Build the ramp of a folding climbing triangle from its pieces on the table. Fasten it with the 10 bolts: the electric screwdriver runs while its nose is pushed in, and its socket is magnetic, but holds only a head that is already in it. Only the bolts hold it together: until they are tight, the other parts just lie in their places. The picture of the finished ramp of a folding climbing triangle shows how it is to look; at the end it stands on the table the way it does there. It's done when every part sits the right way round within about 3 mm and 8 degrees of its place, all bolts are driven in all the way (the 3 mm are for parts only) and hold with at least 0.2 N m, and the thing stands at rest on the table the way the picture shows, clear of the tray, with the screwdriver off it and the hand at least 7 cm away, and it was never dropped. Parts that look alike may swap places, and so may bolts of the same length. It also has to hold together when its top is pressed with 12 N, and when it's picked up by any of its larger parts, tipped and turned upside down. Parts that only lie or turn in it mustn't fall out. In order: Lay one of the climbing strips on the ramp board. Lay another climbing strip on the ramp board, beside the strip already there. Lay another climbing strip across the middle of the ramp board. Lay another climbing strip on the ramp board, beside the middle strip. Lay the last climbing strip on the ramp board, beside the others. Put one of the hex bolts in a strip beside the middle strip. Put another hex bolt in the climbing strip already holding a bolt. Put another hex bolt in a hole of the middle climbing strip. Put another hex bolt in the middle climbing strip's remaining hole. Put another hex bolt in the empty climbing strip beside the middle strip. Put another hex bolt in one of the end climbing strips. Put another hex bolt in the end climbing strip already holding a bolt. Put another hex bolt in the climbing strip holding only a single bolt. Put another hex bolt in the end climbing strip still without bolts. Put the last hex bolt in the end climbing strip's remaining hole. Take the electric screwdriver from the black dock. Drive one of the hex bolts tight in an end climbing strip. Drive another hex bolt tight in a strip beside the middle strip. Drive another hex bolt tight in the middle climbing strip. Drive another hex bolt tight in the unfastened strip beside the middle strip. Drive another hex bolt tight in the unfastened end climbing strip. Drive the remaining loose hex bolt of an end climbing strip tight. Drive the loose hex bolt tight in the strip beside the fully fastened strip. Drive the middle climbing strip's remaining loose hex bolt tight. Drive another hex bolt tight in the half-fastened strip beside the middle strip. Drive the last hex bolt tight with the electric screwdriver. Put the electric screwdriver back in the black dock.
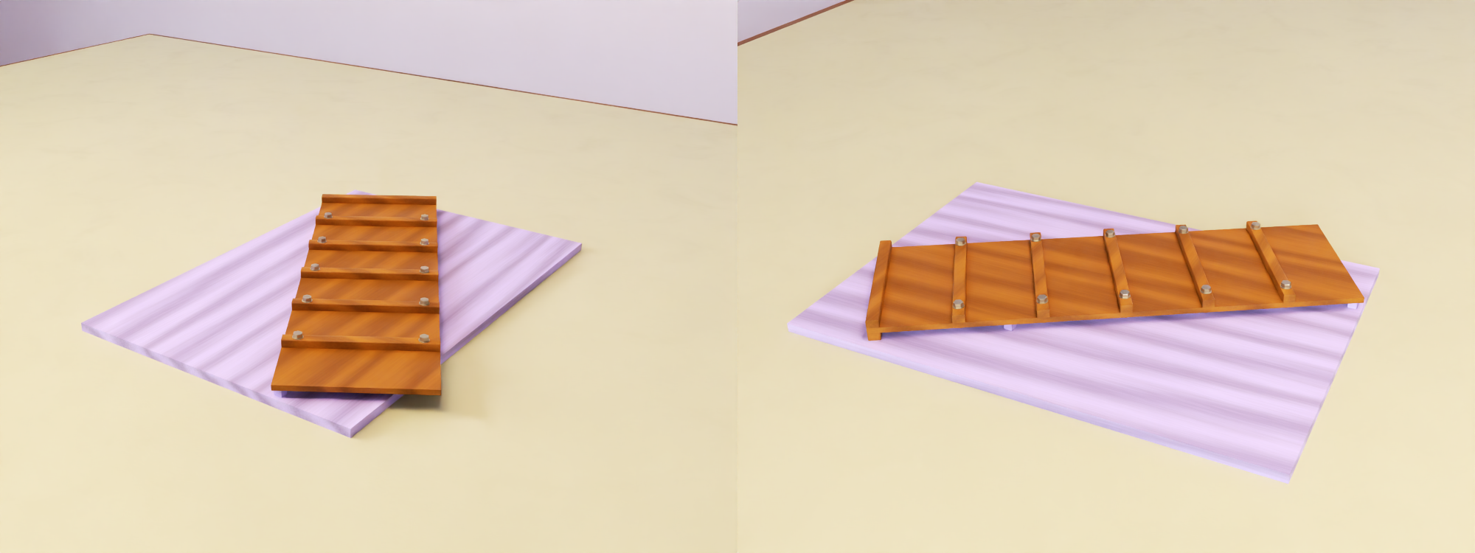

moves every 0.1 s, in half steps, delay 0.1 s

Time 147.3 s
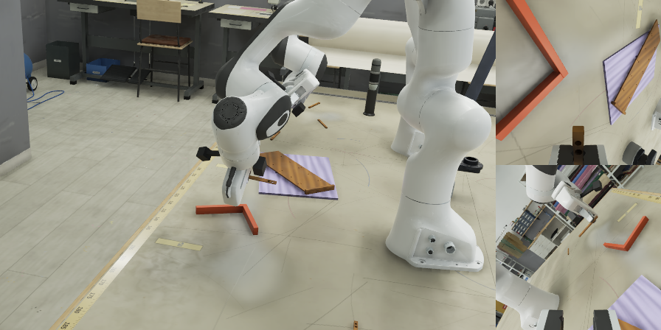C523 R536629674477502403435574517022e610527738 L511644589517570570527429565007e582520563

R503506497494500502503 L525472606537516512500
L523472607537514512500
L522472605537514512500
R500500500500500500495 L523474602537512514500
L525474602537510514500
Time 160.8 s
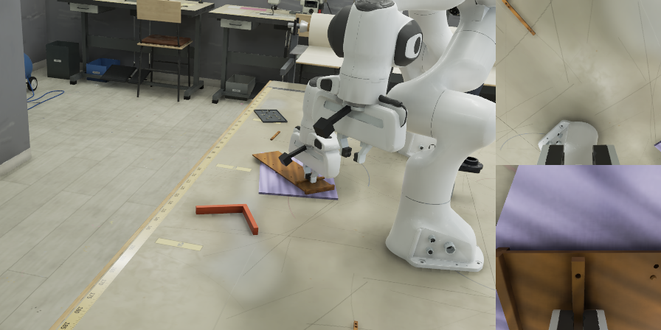C523 R556675649500600501451499587006e617539698 L557606521500600500435500576021e636528607

R500502500
R500504500
hold
R500504500
hold
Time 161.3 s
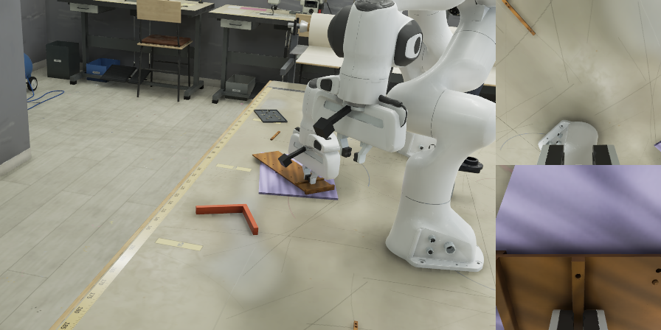C523 R556675649500600501451499587006e617539697 L557606521500600500435500576021e636528607

R498502501
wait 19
R500500500500500500514
R500500500500500500511
hold
hold
R500498500 L499502498
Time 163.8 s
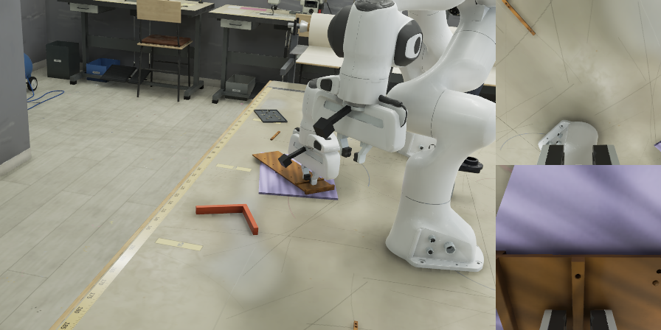C523 R556675650500600501451499587017e617539698 L557606521500600500435500576021e636528607

R501490502 L500504489500496500500
R499478503 L500510478500492500500
R499460503498502501500 L499520458500484500500
R498446507497502499500 L498532439500478500500
R492446520492502496500 L500548425500472500500
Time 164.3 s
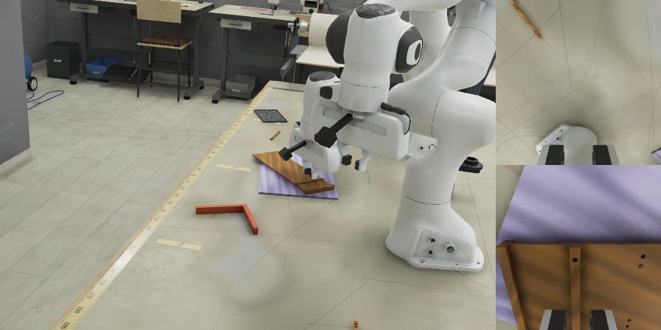C523 R556668650500600499452500588017e619534702 L557610513500600500427500568021e629522601

R487456539487504494500 L500560421500470500500
R482462560479508491500 L502568425498470501500
R479464574472510487500 L503572428498472501500
R476464584468510488500 L506578431498474501500
R476464586466508489500 L507582433498474501500
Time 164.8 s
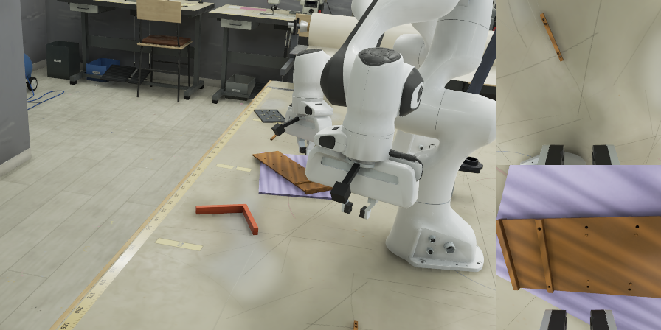C523 R552657666506598479458522588017e619526718 L557628493500600501412500547021e612514576

R478462589462508491500 L507588438498474501500
R479464593459508494500 L508594441498476501500
R484464594459506498500 L508596446498478501500
R486464595458504501504 L505592449496480501500
R490462598455504504500 L504588458496482501500
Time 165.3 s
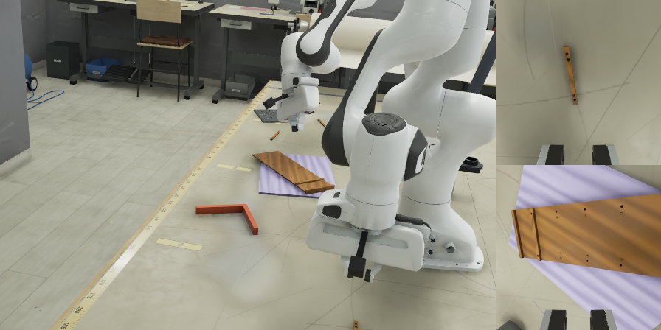C523 R547647690507583445463554576017e623521733 L559652478500600501404500527021e601518545

R495464600452506507500 L506584466498484501500e481540404
R498464599450506514500 L504576477498488501500
R503466599449506519500 L501566485498492501500
R507470600448506521500 L497554493
R514472600447506524500 L500542496
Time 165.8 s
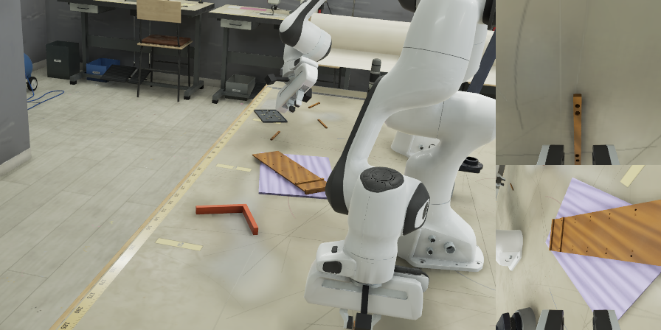C523 R547638715494551414456576548021e625519746 L560671472501600501401500517021e595528525

R517472598447508528500e466518545 L499526498
R520472593448510532503 L500516500
R522476581455508529500
R518480566462508525497
R514488544472506517500
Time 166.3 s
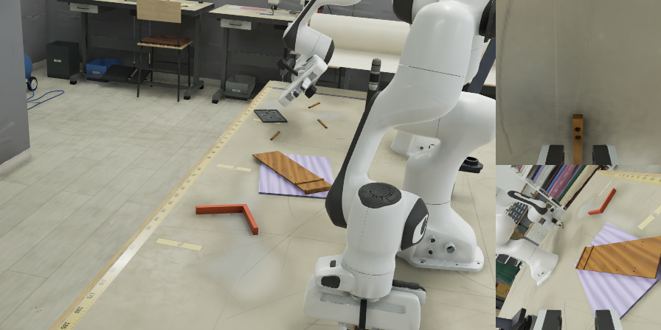C523 R552631737479509403438575520024e616524757 L560675472500600500402500517021e594531522

R512496526483504511500
R506498511
R501500504
hold
hold
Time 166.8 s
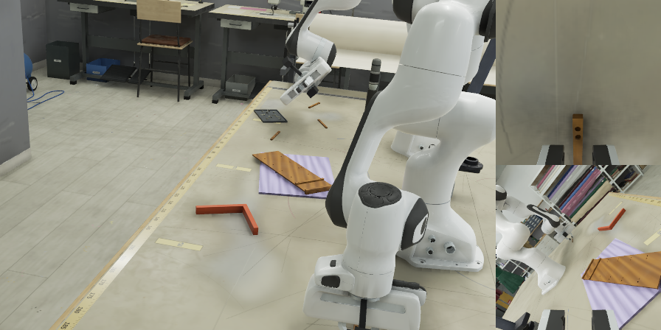C523 R553630741477500403434574516020e614526760 L560675472500600500402500517021e594531522

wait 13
L500502500
L500504500
L501510497
L501512497
L499512498
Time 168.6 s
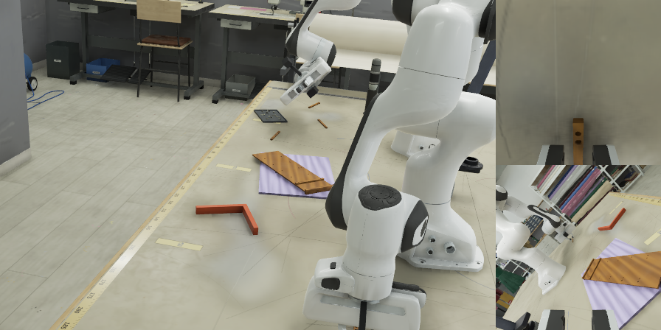C523 R553630741477500403434574516020e614526760 L560677471500600500402500517021e593532521

L499508498
hold
L500502500
L498502501500500500479
hold
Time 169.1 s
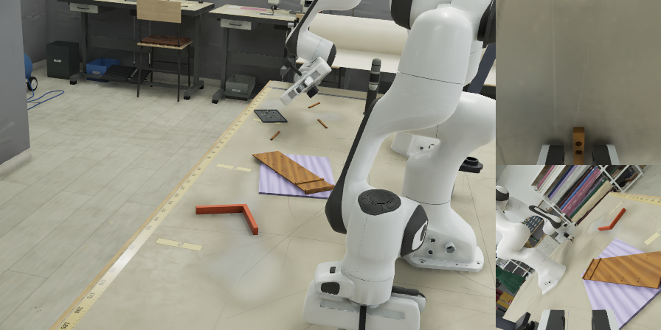C523 R553630741477500403434574516020e614526760 L560678471500600500402500517015e592533520

hold
hold
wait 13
L500498500
R497500493 L500490500
R492500479 L502478499
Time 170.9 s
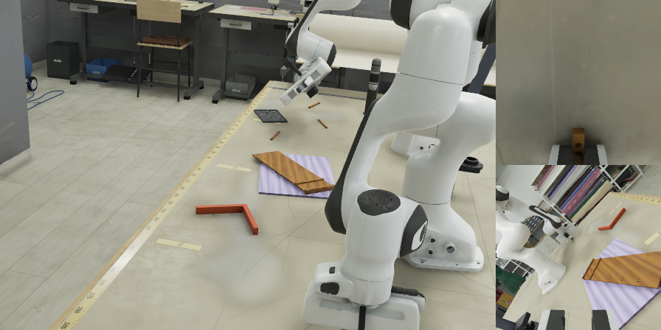C523 R553630740477500403434574516020e614526760 L560677471500600500402500517007e593532520

R486500456 L501458502
R479500437 L500442504
R474500418 L496440517500498496500
R473500404 L494452534502494489500
R471500393 L489464562504490483500
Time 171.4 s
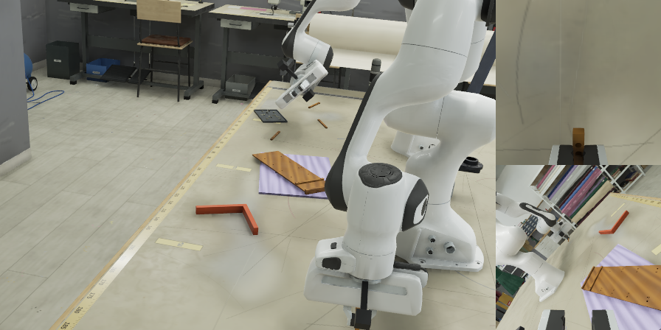C523 R547630722478500403434574515020e613525754 L559664475504600500401503515007e596524532

R470502392 L484472583507488478500
R472502391 L481476599508486476500
R475502392 L481478603508486476500
R476500391 L477478605511486477500
R479500393 L473480606513488478500
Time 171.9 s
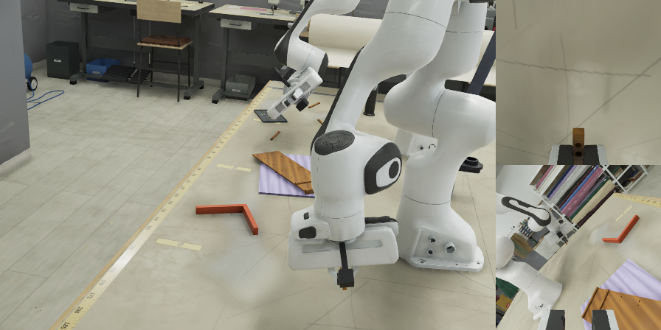C523 R540630694478500403434574515020e611526744 L554658499523597508403523503007e596518548

R484498399 L472478607514488480500
R487498413 L474478608514488480500
R489496436 L475478605515488482500
R493498460 L475480605515488484500
R495500481 L473478604515488484500
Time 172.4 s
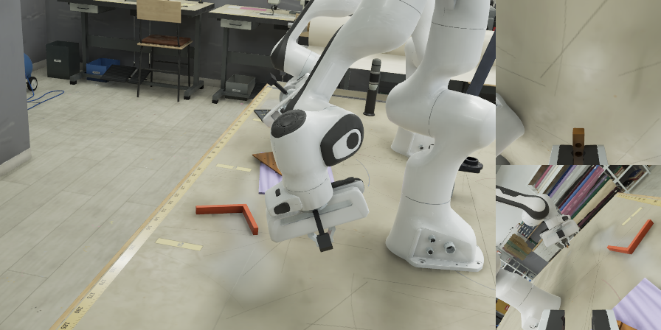C523 R537630674478500403434574515020e609527737 L548652527537590521408539496007e596516558

L473480604517488483500
L473480604520488484500
L472480607520488486500
L475480610521488488500
L477478611521488488500
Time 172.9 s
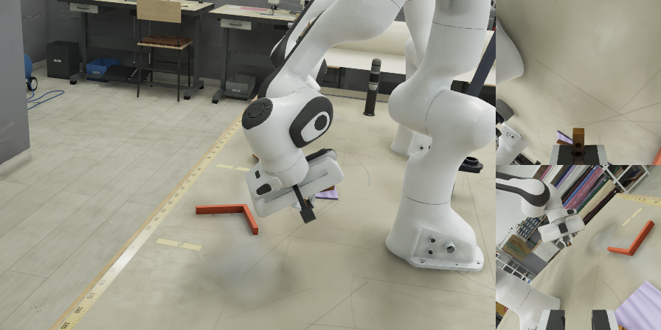C523 R537630673477500403434574516020e609527737 L541647554546580538415552493007e594516562

L479478610522488490500
L477478611524488489500
L478480613524486489500
L478482613524486491500
L481484610527484492500
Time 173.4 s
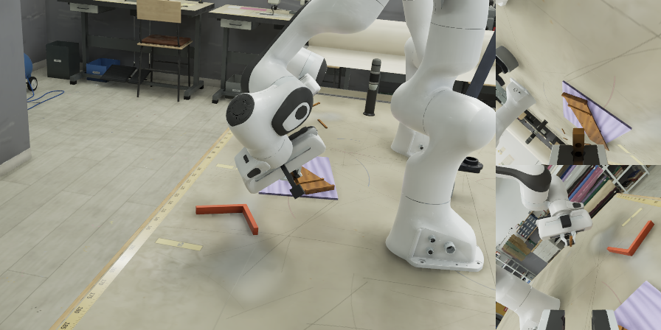C523 R536630673477500403434574516020e609527737 L535641583548567557421561495007e591517565

L482482607527484492500
L487484607527484492500
L489486609529484491500e476508494
L493488612531484491500
L493488612531482491500
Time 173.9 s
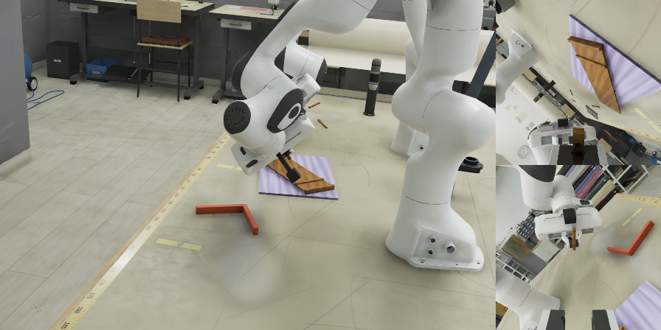C523 R536630673477500403434574516020e609527737 L532638612544547576426568500007e585519565

L496490610530482493500
L498492610531480493500
L505492609533480492500
L513492608533480490500e452524492
L516494605533480490500
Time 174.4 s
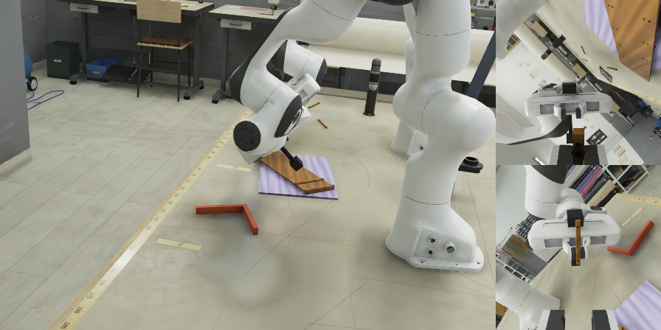C523 R536630673477500403434574516020e609527737 L533635641533521592431572509007e575523564

L517498598531482491500
L517500585525486493500
L517500573519490493500
L516502560511494496500
L514502550
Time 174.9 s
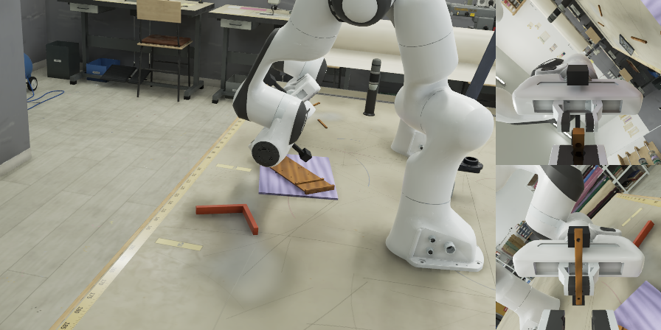C523 R536630673477500403434574516020e609527737 L538635662524500597435574516007e562531564

L509502535
L505500524500498500500
L502500510
L501500504
hold
